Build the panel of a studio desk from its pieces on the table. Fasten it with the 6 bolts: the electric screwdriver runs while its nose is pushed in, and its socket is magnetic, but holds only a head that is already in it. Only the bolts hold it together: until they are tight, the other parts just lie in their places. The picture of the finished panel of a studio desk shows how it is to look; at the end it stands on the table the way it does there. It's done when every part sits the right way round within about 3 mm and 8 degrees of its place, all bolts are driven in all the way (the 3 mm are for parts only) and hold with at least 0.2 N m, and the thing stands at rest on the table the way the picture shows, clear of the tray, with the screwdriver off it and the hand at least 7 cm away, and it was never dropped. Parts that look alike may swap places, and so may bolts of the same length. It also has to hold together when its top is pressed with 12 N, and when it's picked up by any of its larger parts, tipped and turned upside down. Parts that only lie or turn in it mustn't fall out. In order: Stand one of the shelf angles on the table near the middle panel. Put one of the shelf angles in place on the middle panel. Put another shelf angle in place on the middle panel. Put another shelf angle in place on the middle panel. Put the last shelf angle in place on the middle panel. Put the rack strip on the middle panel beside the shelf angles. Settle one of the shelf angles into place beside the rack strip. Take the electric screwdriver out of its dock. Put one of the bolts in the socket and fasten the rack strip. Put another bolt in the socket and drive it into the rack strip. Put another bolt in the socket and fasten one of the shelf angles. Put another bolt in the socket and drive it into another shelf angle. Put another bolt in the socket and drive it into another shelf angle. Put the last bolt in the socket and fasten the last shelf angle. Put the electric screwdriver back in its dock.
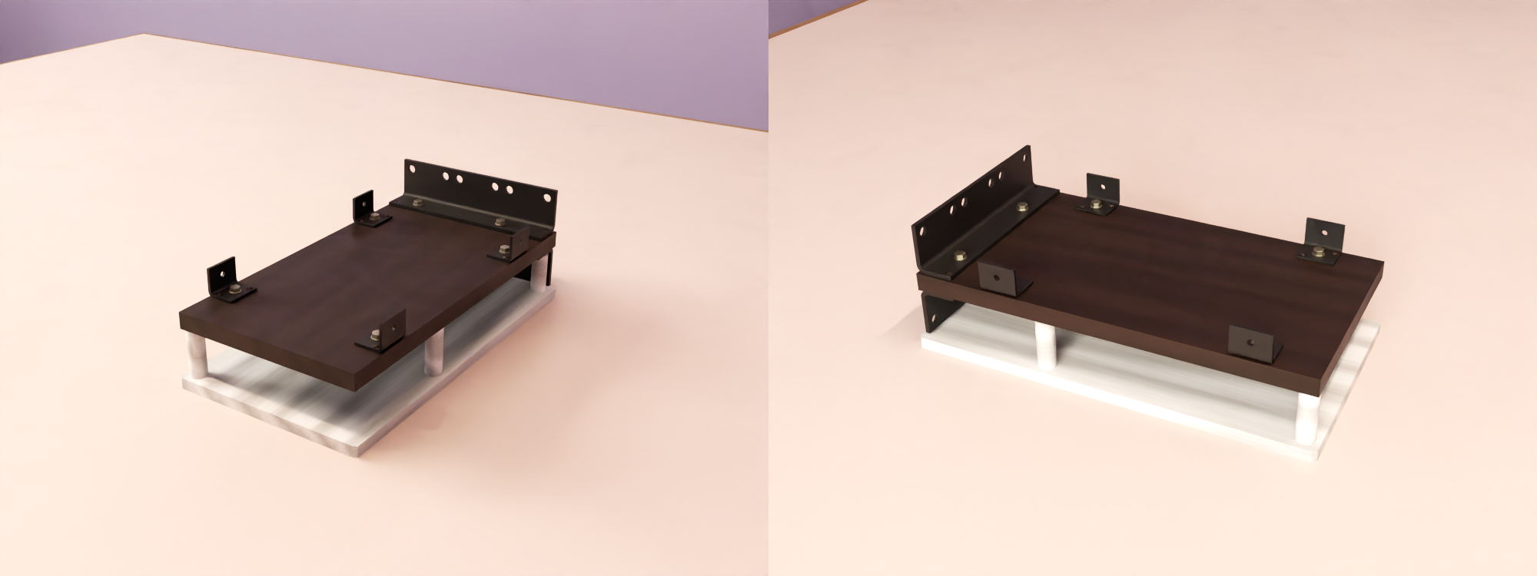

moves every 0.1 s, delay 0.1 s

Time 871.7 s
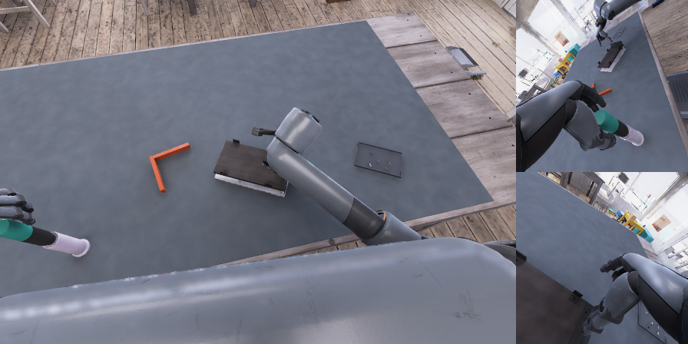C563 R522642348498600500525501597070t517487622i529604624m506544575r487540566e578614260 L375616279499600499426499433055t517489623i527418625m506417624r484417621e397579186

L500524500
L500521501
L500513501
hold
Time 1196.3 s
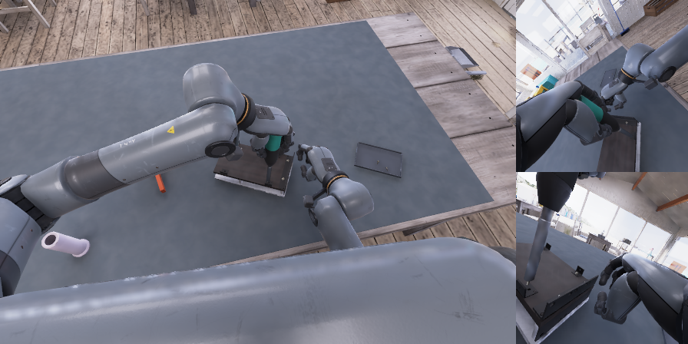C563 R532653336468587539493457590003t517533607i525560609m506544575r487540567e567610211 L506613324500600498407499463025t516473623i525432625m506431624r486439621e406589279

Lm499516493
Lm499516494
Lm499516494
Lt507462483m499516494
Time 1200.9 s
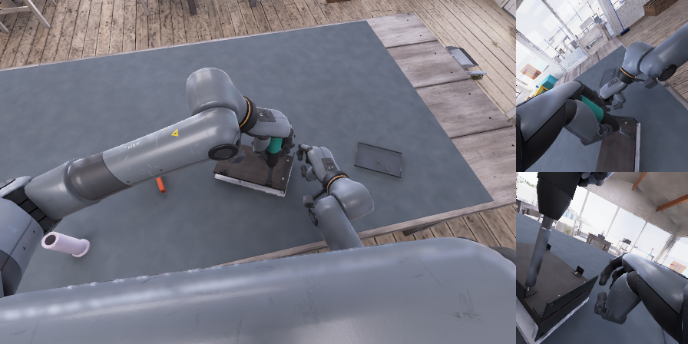C563 R532653336468587539493457590003t517533607i525560609m506544575r487540567e566610211 L507615324500600498407499463025t517473623i525432625m506431624r486439621e406589279

L500501500m499515494
L500501500m499515494
L501501500m499515494
Lm499515494
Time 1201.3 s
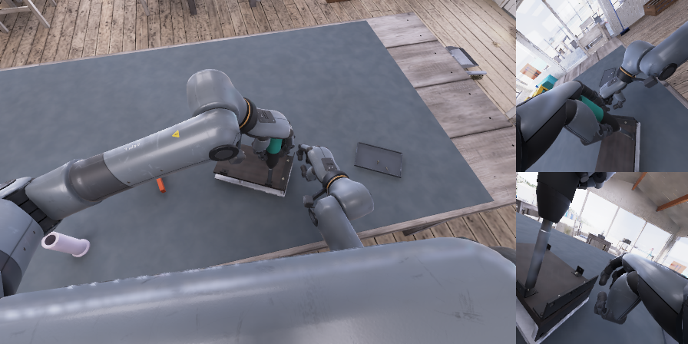C563 R532653336468587539493457590003t517533607i525560609m506544575r487540567e567610211 L507615324500600498407499463025t517473623i525432625m506431624r486439621e406589278

L500500500m499515494
Lm499515494
Lm499515494
L500500499m499515494
Lm499515494
Lm499515494
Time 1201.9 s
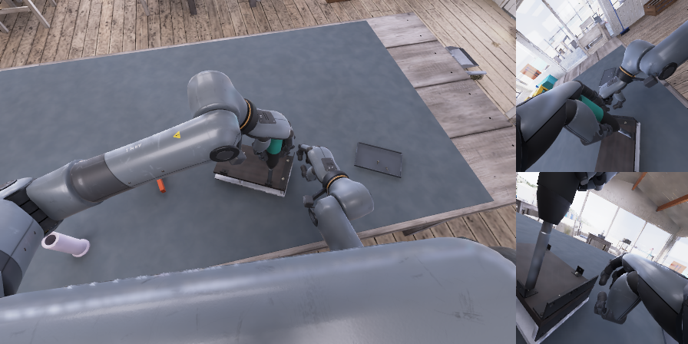C563 R532653336468587539493457590003t517533607i525560609m506544575r487540567e566610211 L507616324500600499407499463025t517473623i525432625m506431624r486439621e406590278

Lm499515494
Lm499515494
Lm499515494
Lm499515494
Lm499515494
Lm499515494
R500498500 Lm499515494
R499489500498500502500e509499501 Lm499515494
R497479498496500505500t500498500i500502500 Lm499515494
R494475495492499512500t500492500i501507500 Lm499515494
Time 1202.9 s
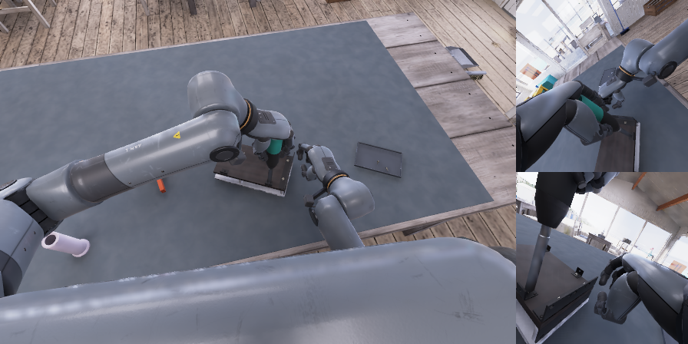C563 R532650336467587537494459591003t517533607i525560609m506544575r487540567e570609211 L507616324500600499407499463025t517473623i525432625m506431624r486439621e406590278

R491477492487498519500t500487500i501513500 Lm499515494
R489478492484498522500t500485501i501514501 Lm499515494
R488479491484498523500 Lm499515494
R488480491484498523500t500495500 Lm499515494
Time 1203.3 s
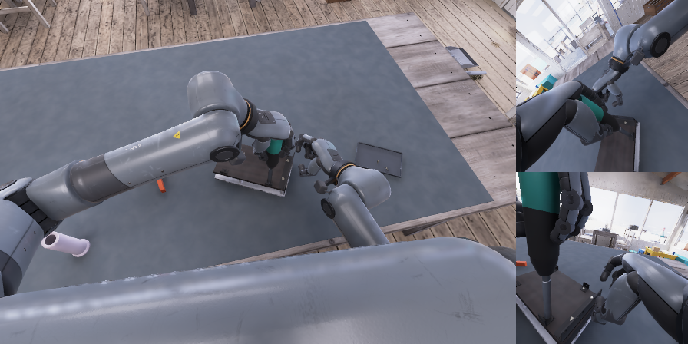C563 R527640332442579520501476597024t517519608i526574609m506544575r487540567e582607215 L507616324500600499407499463025t517473623i525432625m506431624r486439621e406590278

R488481490484498523500i500502500 Lm499515494
R488480490485497523500e525490511 Lm499515494
R488480490485497523500 Lm499515494
R486483491485498522500 Lm499515494
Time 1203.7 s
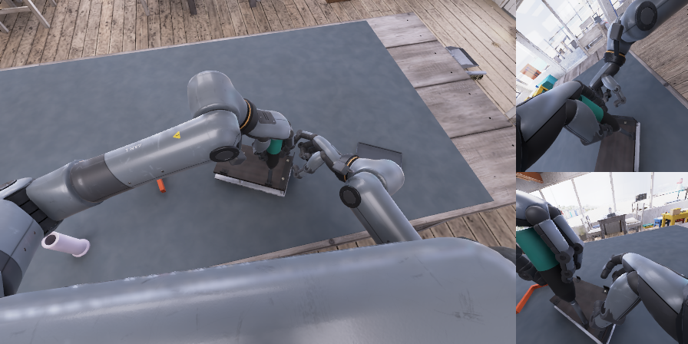C563 R521630328418557501502500600028t517516608i527577609m506544575r487540567e592603219 L507616324500600499407499463025t517473623i525432625m506431624r486439621e406590278

R483486491486498520500 Lm499515494
R481493492490499514500 Lt506462484m499515494
R481501495495499507500 Lm499515494
R481505496 Lm499515494
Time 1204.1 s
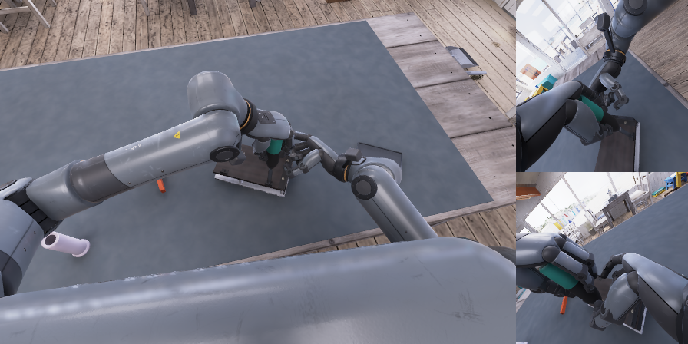C563 R514625324406534491497518598028t517516608i527577609m506544575r487540567e592604221 L507616324500600499407499463025t517473623i525432625m506431624r486439621e406590278

R484505497500500500500 Lm499515494
R490504499 Lm499515494
Lm499515494
Lm499515494
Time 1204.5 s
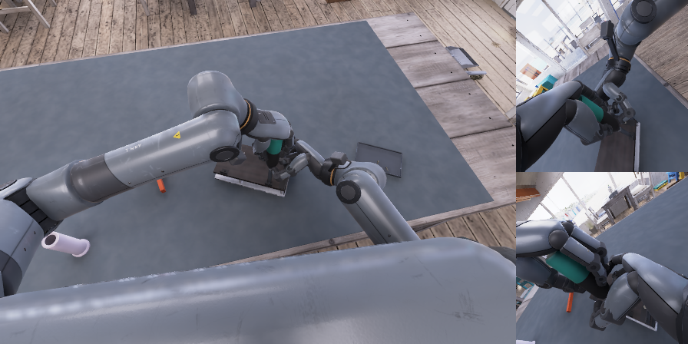C563 R508627323406533491497518598028t517516608i527577609m506544575r487540567e589606221 L507616324500600499407499463025t518473623i525432625m506431624r486439621e406590278

Lm499515494
Lm499515494
Rt500505500i500495500 Lm499515494
Lm499515494
Ri500495500 Lm499515494
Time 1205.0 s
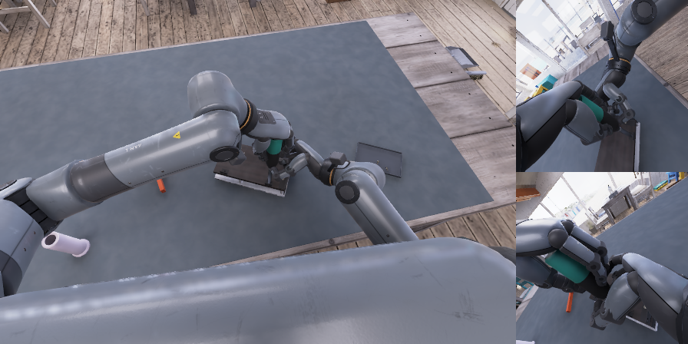C563 R508627323406533491497518598023t517519608i526574609m506544575r487540567e589606221 L507616324500600499407499463025t518473623i525432625m506431624r486439621e406590278

Rt500503500i500495500 Lm499515494
Ri500495500 Lm499515494
Rt500497500i500495500 Lm499515494
Ri500495500 Lm499515494
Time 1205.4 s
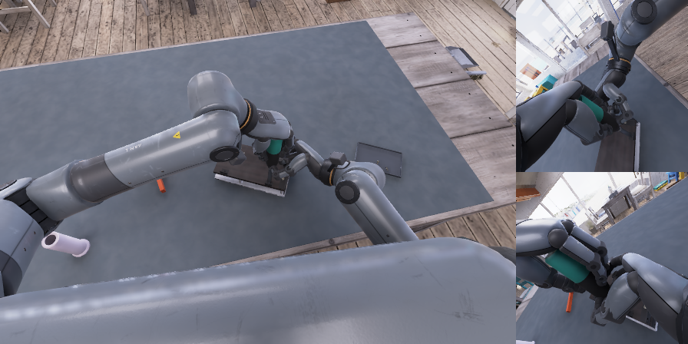C563 R508627323406533491497518598019t517521608i526568610m506544575r487540567e589606221 L507616324500600499407499463025t518473623i525432625m506431624r486439621e406590278

Rt501504499i500496498 Lm499515494
Rt501515496i499487493m500500497r500500498 Lm499515494
Rt502524492i498481488r500500497 Lt504462483m499515494
R500500499t502524491i498479487m500500497 Lm499515494
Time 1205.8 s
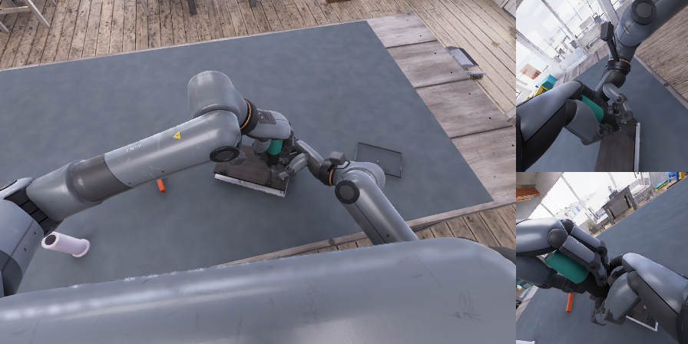C563 R508627323406533491497518598015t517523607i526566608m506544573r487540565e589606221 L507616324500600498407499463025t518473623i525432625m506431624r486439621e406590278

Rt503524491i498478487m500500497r500500497 Lt504462484m499515494
R501501500m500500497r500500497 Lm499515494
Ri498477487m500500497 Lm499515494
R501502500m500500497r500500497 Lm499515494
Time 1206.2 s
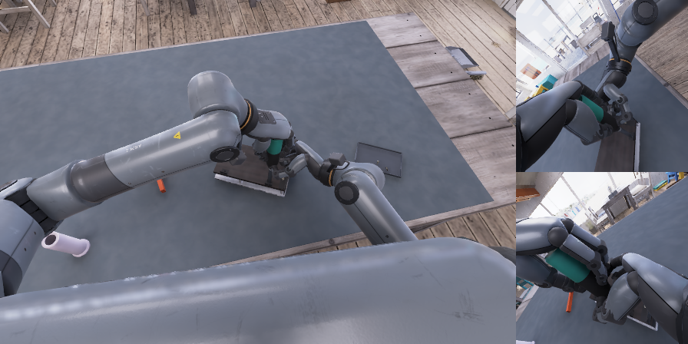C563 R508627323406533491497518598014t516525607i526566608m506544569r487540561e589606221 L507616324500600499407499463025t518473623i525432625m506431624r486439621e406590279

Rm500500497 Lm499515494
Rm500500497r500501497 Lm499515494
R500501500t504522491m500500497 Lm499515494
Rm500500497r500501498 Lm499515494
Rm500501498r500501499 Lm499515494
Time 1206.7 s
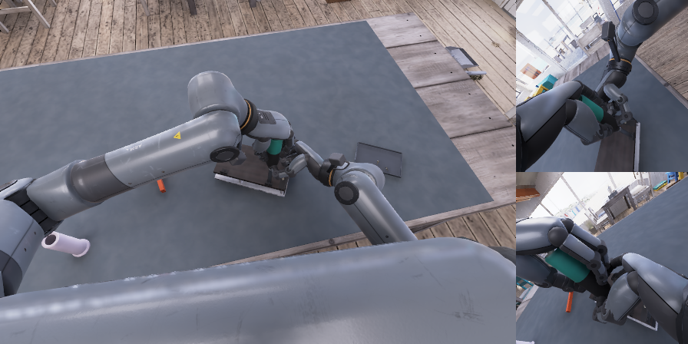C563 R508627323406533491497518598014t516525607i526566609m506544565r487541558e588606221 L507616324500600499407499463025t518473623i525432625m506431624r486439621e406590278

Rr500501499 Lm499515494
Rr500501499 Lm499515494
Lm499515494
L500501500m499515494
R501500500 L500503500m499515494
L500505500m499515494
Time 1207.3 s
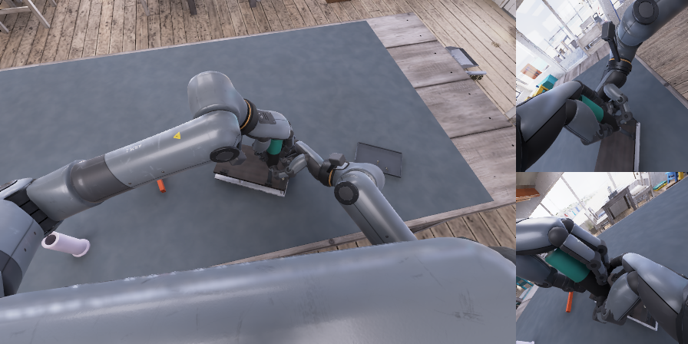C563 R508627323406533491497518598014t516525607i526566609m506545563r486542556e589606221 L507616324500600499407499463025t518473623i525432625m506431624r486439621e406590278

R500500501 L500506501m499515494
R500500501 L499506501m499515494
L499506500m499515494
R500500500 L499506500m499515494
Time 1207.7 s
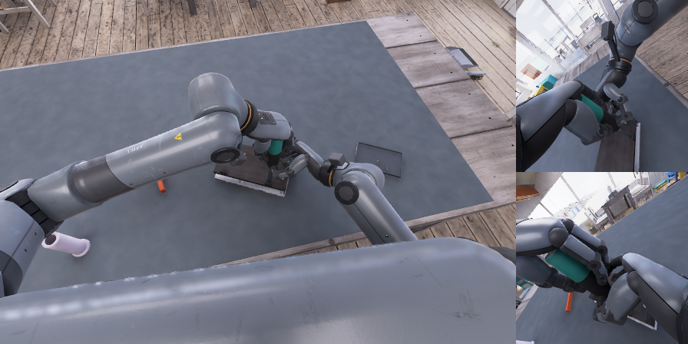C563 R508628323406533491497518598014t516525607i526566609m506545563r486542556e589606221 L507617325500600499407500463025t518473623i525432625m506431624r486439621e406590278

R500501500t505522491 L499507500m499515494
Lt503463484m499515494
R500501501 Lm499515494
L499507501m499515494
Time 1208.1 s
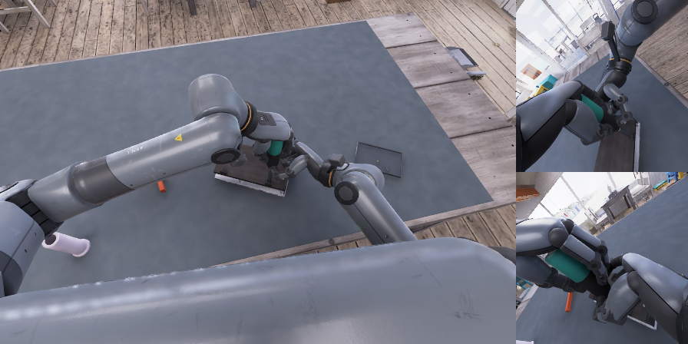C563 R508628323406533491497518598014t516525607i526566609m506545563r486542556e589606221 L507617325500600499407500463025t518473623i525432625m506431624r486439621e406590278

Lm499515494
R500501500 Lm499515494
L499507500m499515494
R500501501 Lm499515495
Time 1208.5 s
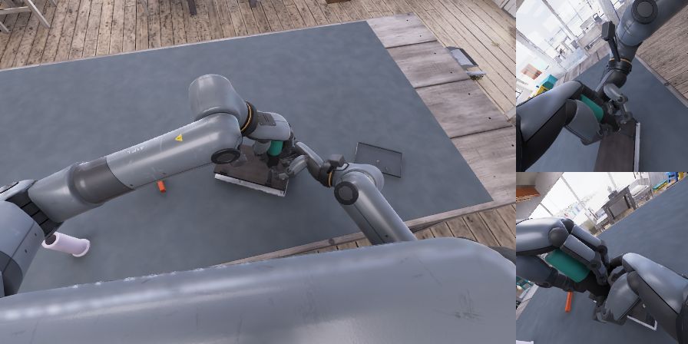C563 R508629323406533491497518598014t517525607i526566609m506545563r486542556e589606221 L507617325500600499407500463025t518473623i525432625m506432624r486439621e406590278

R500502501 Lm499515495
L499508501m499515494
Lm499515494
Lm499515494
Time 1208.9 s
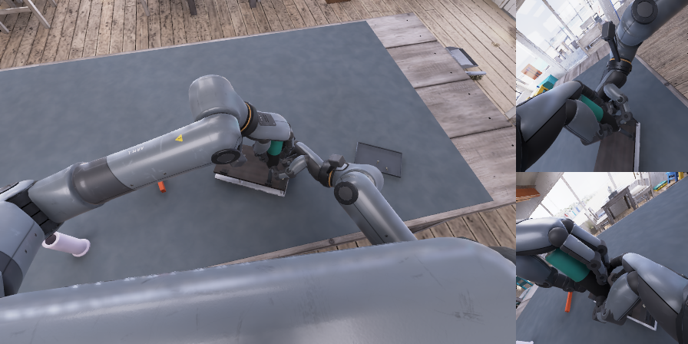C563 R508629323406533491497518598014t517525607i526566609m506545563r486542556e589606221 L508618325500600499407500463025t518473623i525432625m506431624r486439621e406590278

Lm499515494
Lm499515494
Lm499515494
Lm499515494
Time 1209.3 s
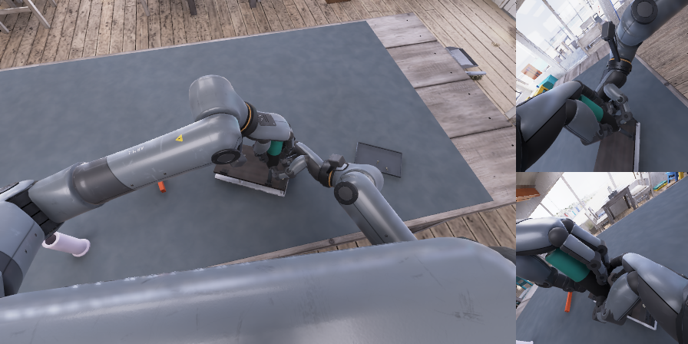C563 R508629323406533491497518598014t517525607i526566609m506545563r486542556e589606221 L508618325500600499407500463025t518473623i525432625m506431624r486439621e406590278

L499507500m499515494
Lm499515494
Lm499515494
Lm499515494
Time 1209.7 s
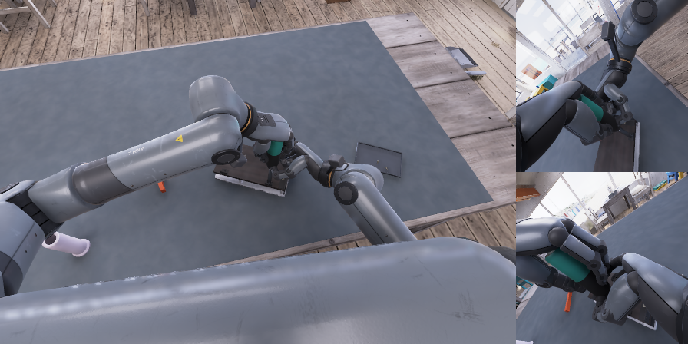C563 R508629323406533491497518598014t517525607i526566609m506545563r486542556e589606221 L508618325500600499407500463025t518473623i525432625m506431624r486439621e406591278

L499507500m499515494
R500501501 L499508500m499515494
Lm499515494
Lm499515495
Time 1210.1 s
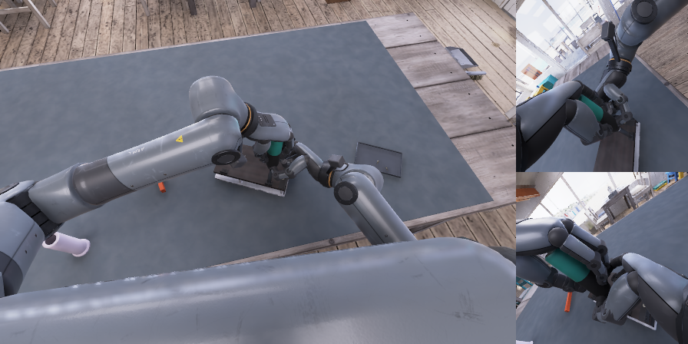C563 R508629323406533491497518598014t517525607i526566609m506545563r486542556e589606221 L508618325500600499407500463025t518473623i525432625m506431624r486439621e406591278

Lm499515495
R500501501 Lt503463484m499515494
Lm499515494
R500501501 Li498525491m499515494
